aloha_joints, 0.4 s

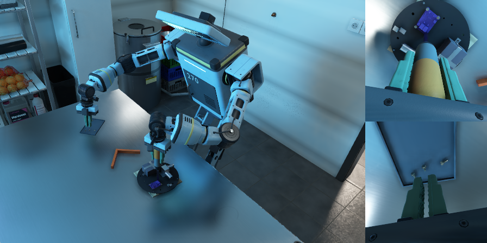R joints 88 35 -74 53 79 -69 -28, 646 -333 49, 15 14 -98, -69 73 0, 8. L joints 84 33 -54 85 64 -106 -119, 560 238 170, 0 0 -100, 34 -94 0, 34. Torso joints 447. Base. Camera 1127 1029 1113, -53 -60 -60, -77 64 5
[1.468, 0.576, -0.943, 1.484, 1.119, -1.858, -2.077, 0.31, 1.531, 0.613, -1.284, 0.923, 1.376, -1.211, -0.497, 0.07, 0.447, 0.000, 0.000, 0.000]

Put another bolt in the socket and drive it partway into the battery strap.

[1.459, 0.578, -0.945, 1.484, 1.114, -1.845, -2.080, 0.00, 1.512, 0.544, -1.278, 0.804, 1.369, -1.171, -0.528, 0.08, 0.447, 0.000, 0.000, 0.000]
